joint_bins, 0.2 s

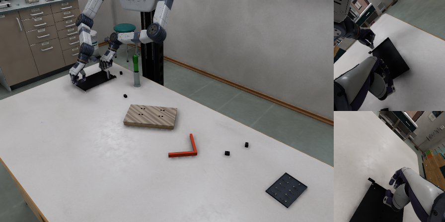R joints 34 22 -56 73 5 -64 72, 613 -173 40, 0 0 -100, 93 -36 0, 7, tips 18 31 106, 18 63 108, 7 44 74, -10 41 66, -21 39 59. L joints 45 5 -104 91 6 -71 87, 375 -123 41, 0 0 -100, -93 36 0, 7, tips 18 -31 106, 18 -62 108, 7 -44 74, -10 -40 66, -21 -39 59. Torso joints 825. Base. Camera 1714 877 856, -75 -30 -59, -38 93 0

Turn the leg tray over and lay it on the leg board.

128 126 128 123 127 131 128 18 128 128 128 128 128 128 128 128 128 128 128 128 128 128 128 126 128 128 124 127 131 128 18 128 128 128 128 128 128 128 128 128 128 128 128 128 128 128 128 128 128 128
